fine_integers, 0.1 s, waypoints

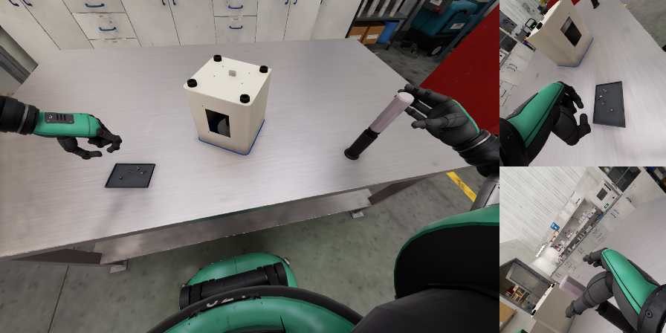R 409 -483 199, 42 91 4, 90 -42 11, 96, tips 15 -13 123, 21 104 125, 4 107 125, -13 106 121, -28 104 102. L 506 281 64, 0 0 -100, -34 94 0, 4, tips 17 -33 106, 18 -61 108, 7 -43 74, -10 -40 66, -21 -39 59. Base. Camera 168 -18 441, 51 -15 -85, -22 -98 5
40937,-48322,19931,-14554,-10414,-16253,9600,1481,-1257,12285,2106,10448,12465,386,10651,12504,-1287,10636,12128,-2776,10387,10249,50580,28074,6433,5360,-30953,-38,357,1727,-3339,10634,1832,-6057,10759,665,-4335,7389,-980,-4000,6598,-2118,-3927,5930,0,0,0

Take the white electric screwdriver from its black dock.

42842,-43784,19990,-14554,-10415,-16269,9600,1476,-1265,12310,2117,10592,12410,389,10667,12502,-1290,10652,12124,-2783,10476,10228,50580,28075,6500,5361,-30952,-31,376,1728,-3321,10641,1830,-6058,10763,663,-4342,7406,-984,-3985,6635,-2035,-3909,5983,-1,59,1
